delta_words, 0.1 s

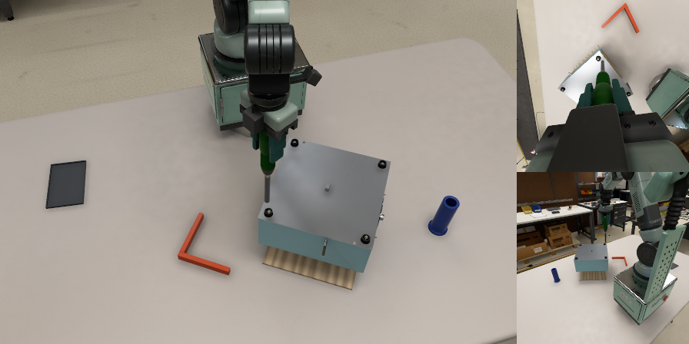R 20 694 606, 1 100 0, -68 1 73, 34. Camera 1085, 0 78 62, 100 0 0

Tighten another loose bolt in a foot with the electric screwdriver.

R right 4 down 4 near 12 tipaway 0 close 34
